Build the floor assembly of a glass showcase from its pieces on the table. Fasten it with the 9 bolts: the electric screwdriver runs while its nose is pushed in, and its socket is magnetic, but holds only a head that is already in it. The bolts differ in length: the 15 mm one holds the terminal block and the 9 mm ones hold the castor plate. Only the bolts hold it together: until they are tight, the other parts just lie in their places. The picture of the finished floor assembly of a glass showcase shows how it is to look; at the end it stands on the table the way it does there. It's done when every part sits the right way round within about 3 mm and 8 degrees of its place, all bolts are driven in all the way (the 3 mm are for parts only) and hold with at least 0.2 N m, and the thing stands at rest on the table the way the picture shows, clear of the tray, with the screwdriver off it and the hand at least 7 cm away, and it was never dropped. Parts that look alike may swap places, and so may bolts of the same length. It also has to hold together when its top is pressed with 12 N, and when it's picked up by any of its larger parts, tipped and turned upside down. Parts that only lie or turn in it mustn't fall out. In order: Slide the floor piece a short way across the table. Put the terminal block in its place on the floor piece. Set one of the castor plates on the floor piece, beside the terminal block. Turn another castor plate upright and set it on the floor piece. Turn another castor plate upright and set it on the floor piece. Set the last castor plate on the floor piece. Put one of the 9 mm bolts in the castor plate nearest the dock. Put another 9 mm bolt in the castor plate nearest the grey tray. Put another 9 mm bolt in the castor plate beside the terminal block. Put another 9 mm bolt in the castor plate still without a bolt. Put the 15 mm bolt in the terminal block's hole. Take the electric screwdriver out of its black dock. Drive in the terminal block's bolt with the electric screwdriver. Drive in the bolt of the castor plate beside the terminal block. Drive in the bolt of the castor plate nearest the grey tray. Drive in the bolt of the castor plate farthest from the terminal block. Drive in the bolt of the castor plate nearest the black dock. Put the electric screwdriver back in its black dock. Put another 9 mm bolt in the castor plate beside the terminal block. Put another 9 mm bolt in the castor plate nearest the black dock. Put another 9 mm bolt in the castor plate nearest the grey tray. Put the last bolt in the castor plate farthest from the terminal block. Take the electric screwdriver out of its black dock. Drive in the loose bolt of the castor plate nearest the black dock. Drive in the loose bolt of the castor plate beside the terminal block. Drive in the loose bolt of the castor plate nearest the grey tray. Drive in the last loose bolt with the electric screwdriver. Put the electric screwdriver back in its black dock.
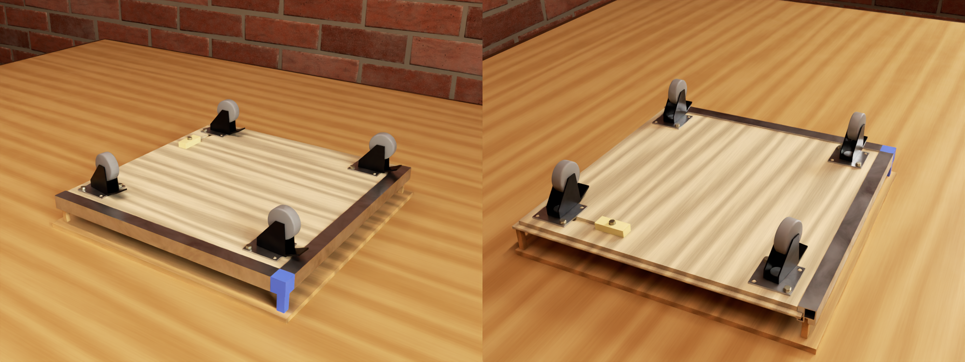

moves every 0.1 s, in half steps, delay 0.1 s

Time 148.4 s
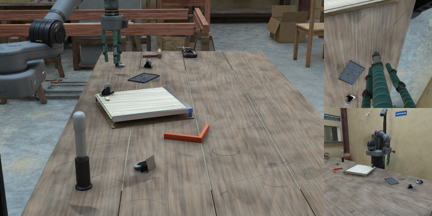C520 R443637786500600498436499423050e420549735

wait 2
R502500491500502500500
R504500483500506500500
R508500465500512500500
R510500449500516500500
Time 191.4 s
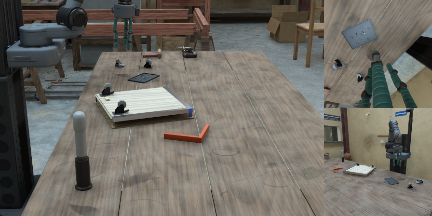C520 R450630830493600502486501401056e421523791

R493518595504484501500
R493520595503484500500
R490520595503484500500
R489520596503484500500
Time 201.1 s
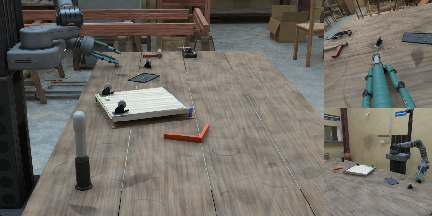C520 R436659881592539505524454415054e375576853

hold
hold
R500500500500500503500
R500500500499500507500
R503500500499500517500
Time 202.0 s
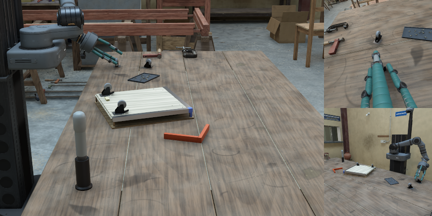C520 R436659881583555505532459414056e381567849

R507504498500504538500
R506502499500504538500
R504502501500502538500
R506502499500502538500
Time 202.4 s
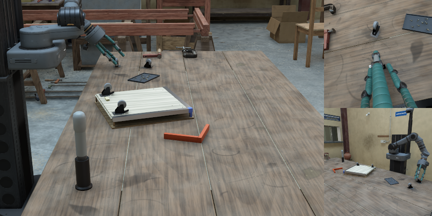C520 R437659881564577503540469414056e392556843

R507502498498504540500
R507502498498504540500e558470493
R506502499500504538500
R506504499500504538500
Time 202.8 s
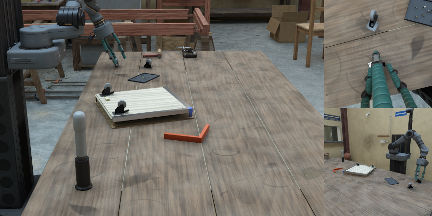C520 R438660881539592501545482413056e404549840

R506506499498502540500
R507504501498502537500
R506504499498502532500
R500504500499502523500
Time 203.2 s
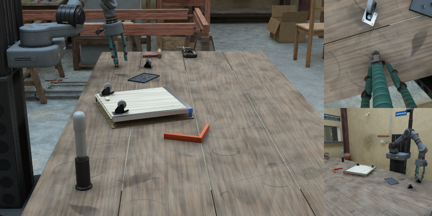C520 R439660881515599500547493412056e416549839

R498504499500502516500
hold
R500500500
R500500500
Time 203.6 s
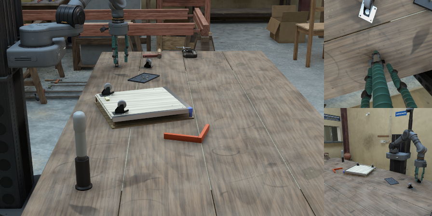C520 R439661881499600500546500411056e421551839

hold
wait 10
R499502502500494500500
R497506503500488500473
R497506503500490500500
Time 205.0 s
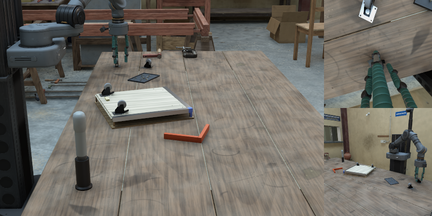C520 R439661881500600500548500412056e421551839

hold
hold
hold
hold
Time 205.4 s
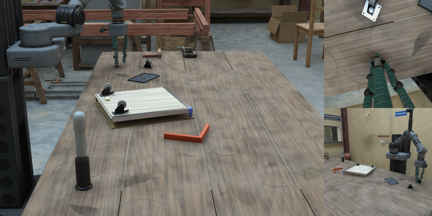C520 R439662882500600500552500414038e421552839

hold
hold
hold
R500496500
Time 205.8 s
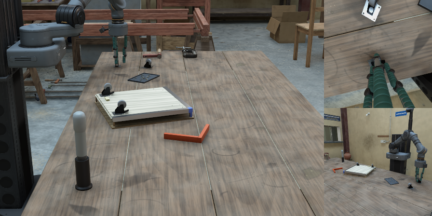C520 R439662882500600500551500414037e421552839

R500490500
R500476500
R500460500
R498440499499500502500
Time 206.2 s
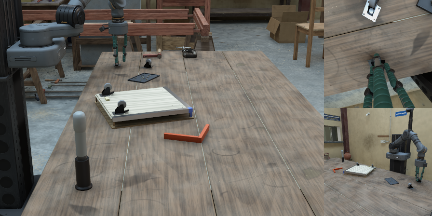C520 R439659882500600500551500414037e421550838

R498422499
R501418498
R501424498
R500442500
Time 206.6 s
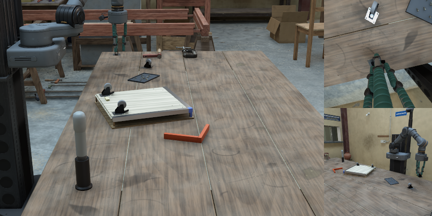C520 R439643882499600500552500414037e419542834

R500464500
R500482500
hold
hold
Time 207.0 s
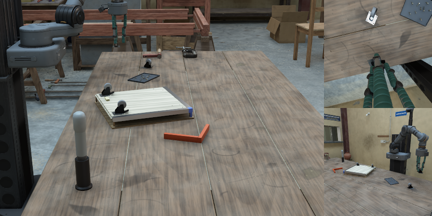C520 R439635881499600499552500414037e417539832

hold
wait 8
B500498500
B500492500
B500481500
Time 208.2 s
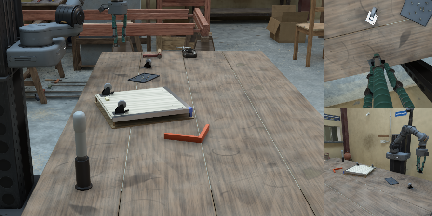C520 R439634881499600499552500414037e417539831

B499468500
B499457500
B500448500
B500442500
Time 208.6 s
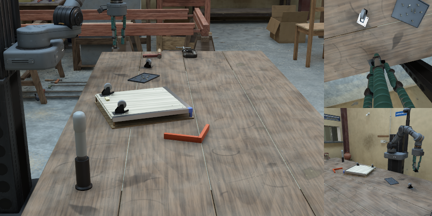C520 R439634869499600499552500414037e417539819

B500438501
B499437501
B499439500
B500442500
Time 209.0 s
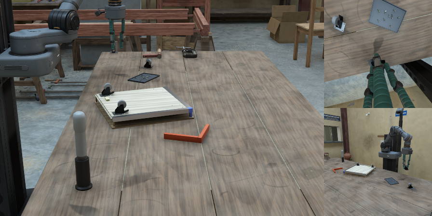C520 R439634842499600499552500414037e418539792

B500448500
R502500501 B500456500
B499466500
B499477500
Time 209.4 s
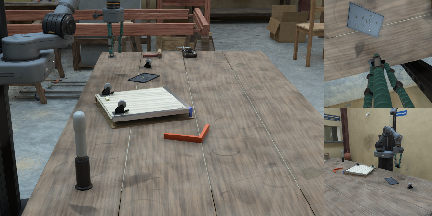C520 R440634818499600500552500414037e418539768

B501489500
hold
hold
hold
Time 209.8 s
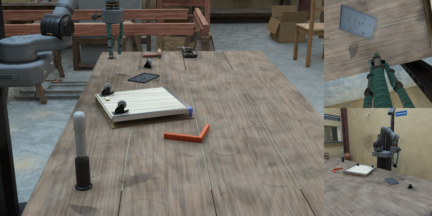C520 R441634812499600500552500414037e419539762

hold
hold
hold
hold
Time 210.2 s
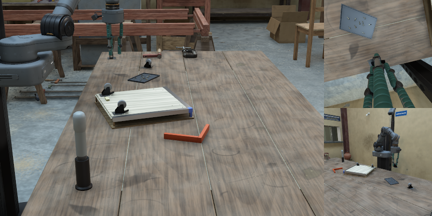C520 R440634812499600499552500414037e419539762

hold
hold
hold
R503500497500498500500
R507500488500494500500
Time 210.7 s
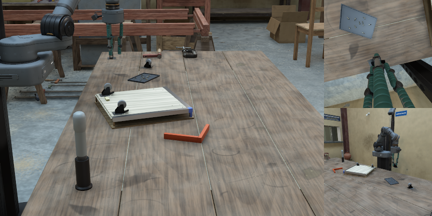C520 R440634812499600499552500414037e419539762

R515500476500490500500
R523498462500484500500
R533498447500478500500
R543498432499470502500
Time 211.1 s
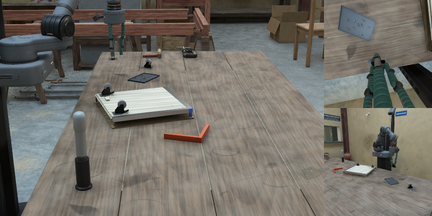C520 R444634807499600499559500419037e420538758

R550500422499466502500
R554500418499464502500
R555502416499464502500
R555500416500464500500
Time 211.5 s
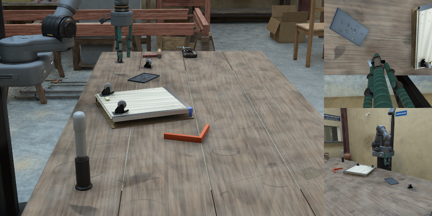C520 R454634791499600499577501436037e426534747

R554498415500464500500
R555496416500462500500
R554498418498462499500
R553500416498462499500
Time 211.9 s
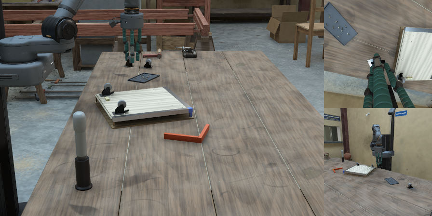C520 R467634772499600500592501461037e432532733

R553500416500464500500
R554498418499464502500
R554498418497462500500
R551498418498462499500
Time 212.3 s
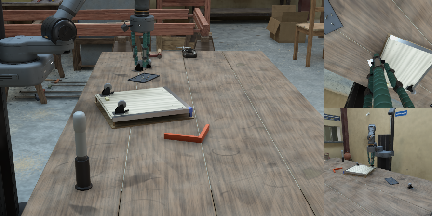C520 R479634754499600500599501488037e438532722

R553496416500464500500
R554496415500464500500
R554500415500462500500
R553502416501462498500
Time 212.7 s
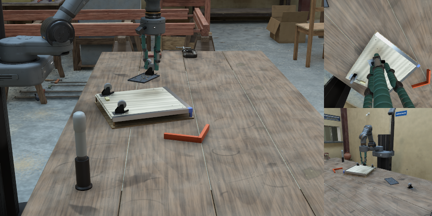C520 R490633735499600500599501517037e444534711

R551502418500462497500
R554502418498462499500
R553502419498464499500
R552502421500466500500
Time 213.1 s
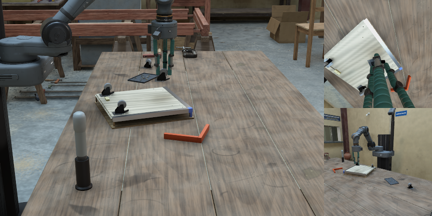C520 R502633717499600501589501545037e450538701

R545506426500468500500
R538516438498472499500
R529526454500480497500
R523536472500486497500
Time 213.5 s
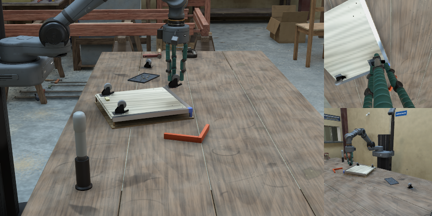C520 R512635701498600501576501565037e457544693

R514540483
R506538492498498499500
R501532498
R499522502
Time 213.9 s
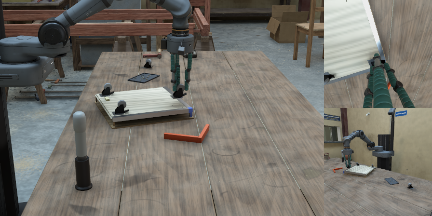C520 R516644696499600500572500570037e461549690

R499512502
R500504500
hold
hold
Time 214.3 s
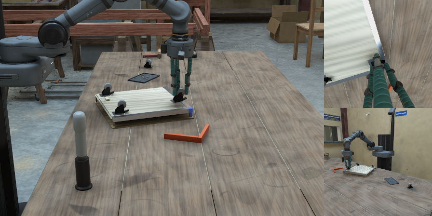C520 R516647696500600500572500570037e462550691

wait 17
R501502498
R503504497
R502504494
R502506494501500498500
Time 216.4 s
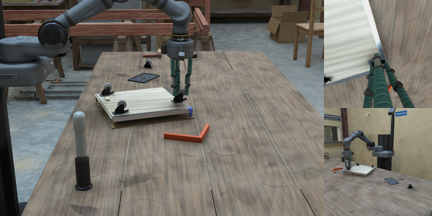C520 R516648696500600500572500570037e462551690

R502508491
R502508491501502498500
R502508494
R501508496
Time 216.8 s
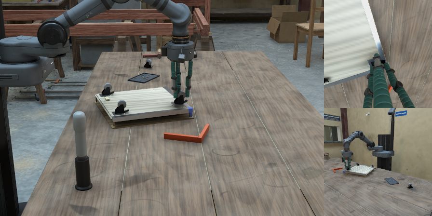C520 R517650694501600501572499569037e462551689

R503508497
R501508498
R500508500
R500506500
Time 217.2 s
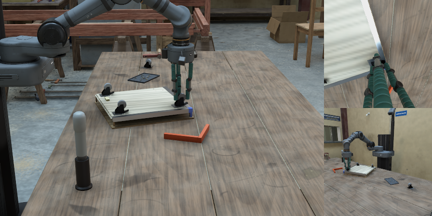C520 R517652694500600501572499569037e463552689

R500500500
hold
hold
hold
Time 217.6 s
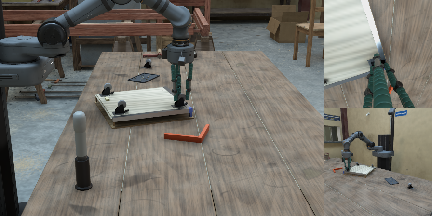C520 R517652694501600501572499569037e463552689

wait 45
R500500500500500500514
R500500500500500500512
hold
hold
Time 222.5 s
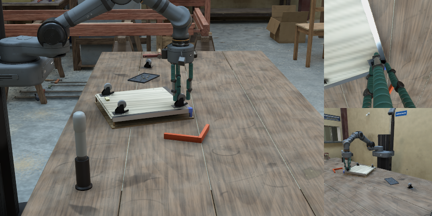C520 R517652694501600501572499569043e463552689

hold
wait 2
R500494500
R500486500
R500474500
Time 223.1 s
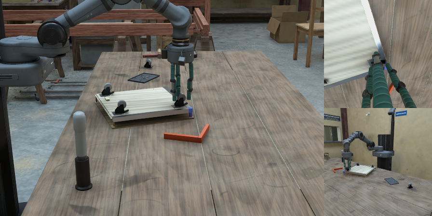C520 R517651694501600501572499569050e463552689

R500464500
R500456500
R500454500
R500462500
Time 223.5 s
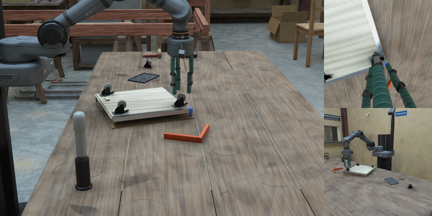C520 R517644694501600501572498569050e461549689

R500472500
R500484500
hold
hold
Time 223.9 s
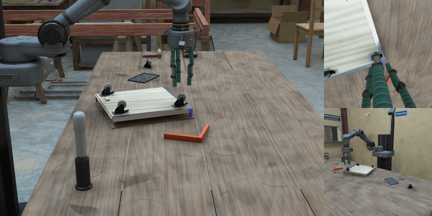C520 R517637694501600501572498569050e459546689

hold
hold
B500502500
B500508500
B500517500
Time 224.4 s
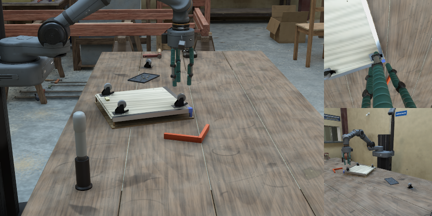C520 R517637694501600501572499569050e459547689

B500528500
B500537500
B500545500
B500552500
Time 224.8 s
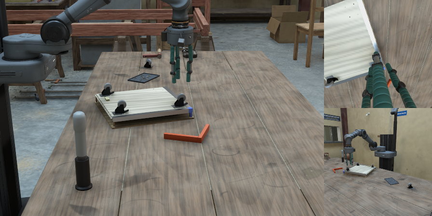C520 R516637708501600501572499569050e459547700

B501558500
B501562501
B500565501
B500566500
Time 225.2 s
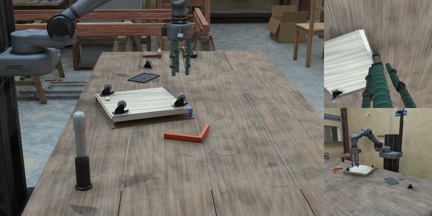C520 R516637734500600501572499569050e459547725

B501567500
B501566500
B500563500
B501559500
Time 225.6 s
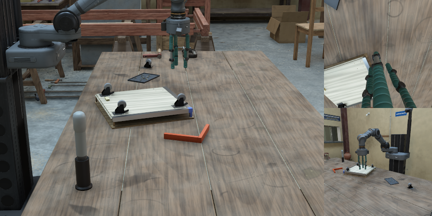C520 R515637764500600501572499569050e458547755

B501554500
B500547500
B500539500
B500531500
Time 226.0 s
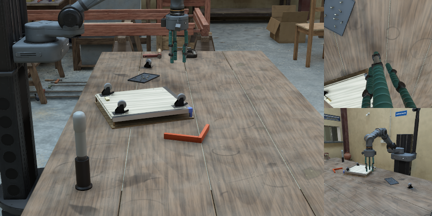C520 R515637787501600501572499569050e458547780

B500523500
B500513500
hold
hold
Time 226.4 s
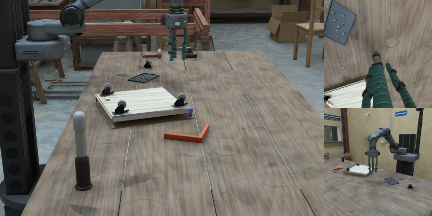C520 R515637796501600501572499569050e457547790

hold
hold
hold
hold
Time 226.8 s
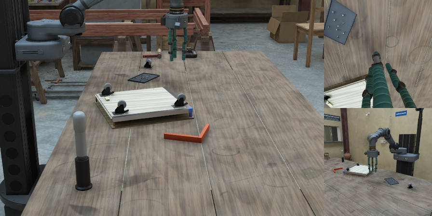C520 R515637795501600501572499569050e457547790

R500500500
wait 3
R500500500500500500507
R496500507500502500500
R493498518500506500500
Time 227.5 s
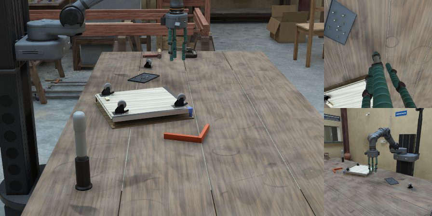C520 R515637795501600501572499569052e457547790

R487498535500512500500
R480502550500516500500
R474502567500520500500
R468500580500524500500
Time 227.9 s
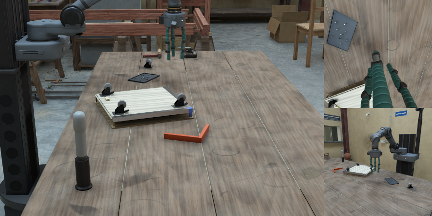C520 R512637802501600501578499563057e455544794

R462502591500528503500
R460504594500528503500
R461504592500528500500
R461502589500528500500
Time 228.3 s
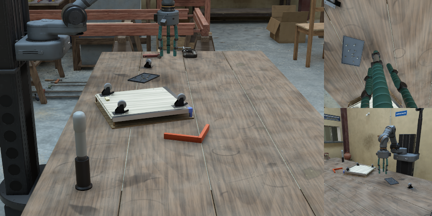C520 R504638821500600501589500546057e451541805

R461502589502530501500
R463504593502530501500
R465502593500528503500
R468502593499528502500
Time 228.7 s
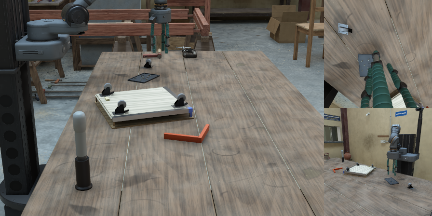C520 R495638842500600501597500525057e447539817

R468502593500528500500
R467504592502528501500
R467508584502526501500
R471514577500524500500
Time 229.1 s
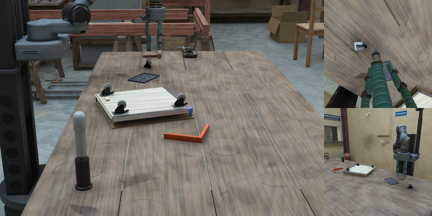C520 R488639862499600500600501503057e444541831

R477522564501520498500
R483532546501514498500
R489536527502508501500
R493534515502504501500
